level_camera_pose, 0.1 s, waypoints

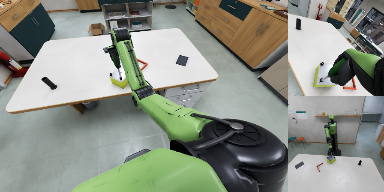R -172 430 545, 1 100 -1, -58 1 81, 28, tips 14 25 124, 23 68 125, 6 67 125, -11 43 55. Base. Head -22 56. Camera 1434, 0 83 56, 100 0 0
R457607386501600499442501581028t500500500i500500500m500500500r500500500 B500500500 E500500

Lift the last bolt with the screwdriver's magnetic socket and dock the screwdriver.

R457607386501600499442501581013t504531489i498483494m499487495 E500499
